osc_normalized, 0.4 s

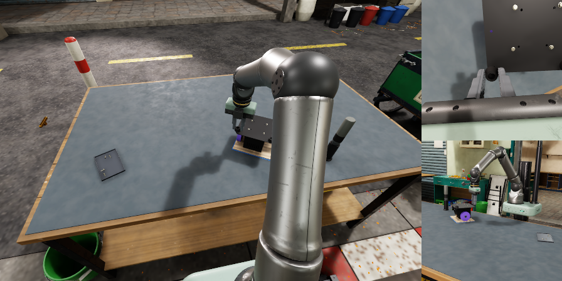R 601 -90 142, 1 0 -100, -51 -86 0, 22. Base. Camera 12 135 693, 69 -13 -71, -18 -98 0

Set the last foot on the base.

[0.018, -0.032, -0.049, 0.001, 0.000, 0.009, 0.99, 0.000, 0.000, 0.000]
